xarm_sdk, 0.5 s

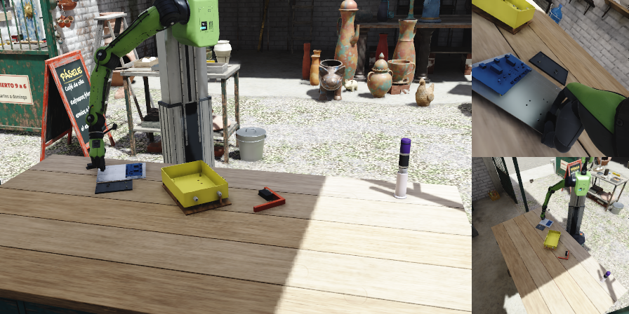R 64 -549 772, -9 4 -100, 88 -46 -10, 8, tips 18 31 107, 19 61 108, 7 45 63, -10 43 56. Base. Camera 2016 -1245 1590, -75 55 -37, 60 80 -3
arm.set_servo_cartesian([63.6, -549.1, 771.8, -174.3, 0.5, 62.2])
arm.set_gripper_position(67)
arm.move_thumb(18.0, 30.7, 106.8)
arm.move_index(18.7, 61.4, 108.1)
arm.move_middle(6.6, 45.2, 62.7)
arm.move_ring(-10.0, 43.4, 55.5)
base.move(0.0, 0.0, 0.0)

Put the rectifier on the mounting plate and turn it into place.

arm.set_servo_cartesian([63.5, -549.2, 776.3, -173.9, 0.2, 62.2])
arm.set_gripper_position(0)
arm.move_thumb(18.6, 39.3, 102.9)
arm.move_index(20.1, 51.6, 103.4)
arm.move_middle(6.6, 45.2, 62.4)
arm.move_ring(-10.0, 43.5, 55.5)
